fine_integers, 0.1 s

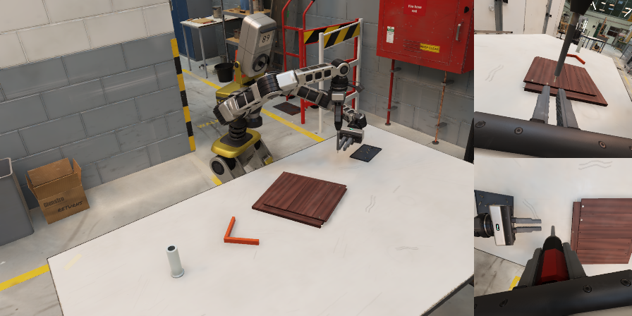R 492 -24 287, 0 0 -100, 28 -96 0, 32. L 493 25 119, 1 -98 -20, -100 -2 3, 12. Base. Camera 1095 -1467 982, -55 68 -49, 81 58 -11
49214,-2379,28741,31087,4408,-40,3215,49306,2470,11924,13798,-13211,10957,1212,0,0,0

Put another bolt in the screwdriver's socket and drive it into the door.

49428,-6729,28049,31099,4428,-65,0,49916,5379,11445,15737,-13609,9395,1212,0,-2,0
